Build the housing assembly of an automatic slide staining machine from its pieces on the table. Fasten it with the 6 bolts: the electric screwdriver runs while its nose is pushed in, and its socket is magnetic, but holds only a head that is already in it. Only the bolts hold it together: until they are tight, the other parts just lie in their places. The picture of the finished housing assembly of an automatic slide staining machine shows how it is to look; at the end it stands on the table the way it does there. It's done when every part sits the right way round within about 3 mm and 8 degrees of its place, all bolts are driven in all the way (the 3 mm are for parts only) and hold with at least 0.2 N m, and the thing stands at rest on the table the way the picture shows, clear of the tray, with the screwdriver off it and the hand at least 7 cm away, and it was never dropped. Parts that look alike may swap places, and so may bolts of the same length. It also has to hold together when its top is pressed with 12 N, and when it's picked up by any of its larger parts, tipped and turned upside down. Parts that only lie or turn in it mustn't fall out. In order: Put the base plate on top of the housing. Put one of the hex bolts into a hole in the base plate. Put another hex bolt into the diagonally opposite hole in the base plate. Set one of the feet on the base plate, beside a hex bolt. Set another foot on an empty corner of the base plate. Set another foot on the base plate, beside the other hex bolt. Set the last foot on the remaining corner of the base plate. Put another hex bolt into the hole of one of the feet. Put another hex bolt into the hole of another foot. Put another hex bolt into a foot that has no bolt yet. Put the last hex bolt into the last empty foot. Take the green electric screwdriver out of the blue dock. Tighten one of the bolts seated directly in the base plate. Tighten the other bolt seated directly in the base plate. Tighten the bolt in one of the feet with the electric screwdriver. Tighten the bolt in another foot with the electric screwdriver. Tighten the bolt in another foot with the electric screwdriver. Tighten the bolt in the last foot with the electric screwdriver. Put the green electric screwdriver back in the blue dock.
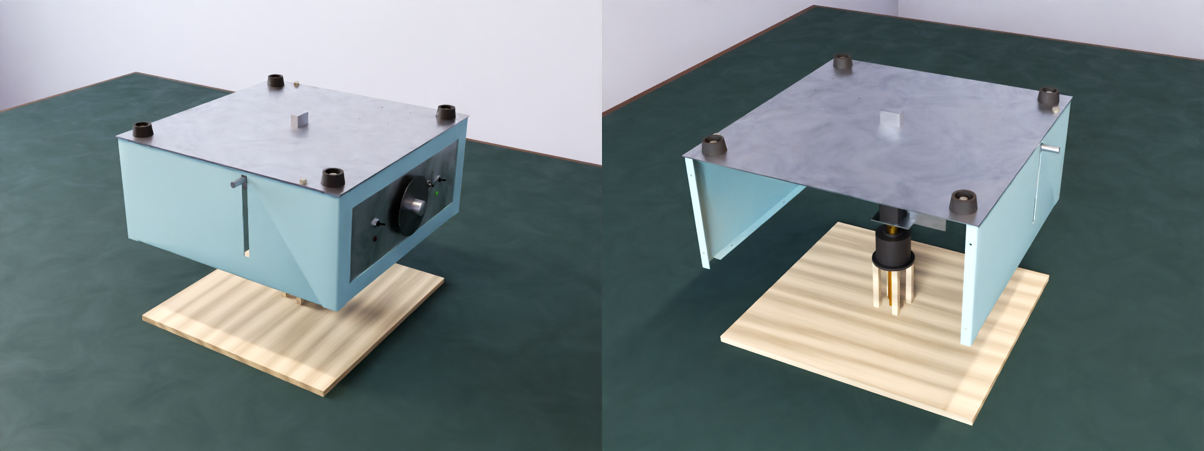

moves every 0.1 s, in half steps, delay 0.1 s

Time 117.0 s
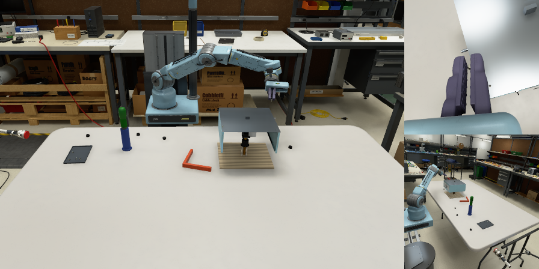C529 R581639582488544411401500513006e511608650

R513506499
hold
hold
hold
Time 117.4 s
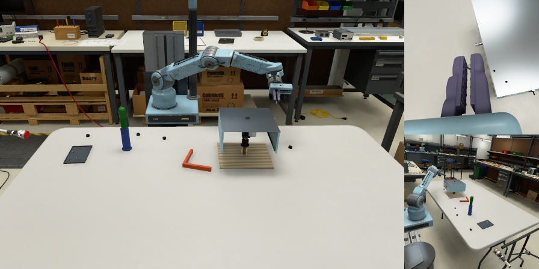C529 R584640582490542410401500511006e511609650

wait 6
R497502499
R482512498
R466524496
R467530493e470488477
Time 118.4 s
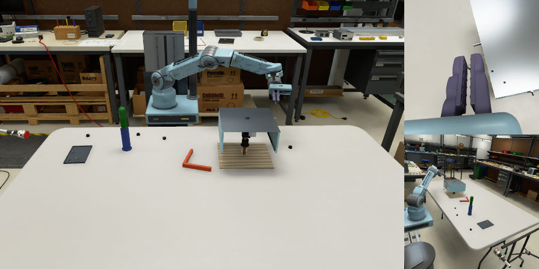C529 R582642582490542410401500510006e508606649

R476530494500500500500
R486526497
R496516501
R500510500
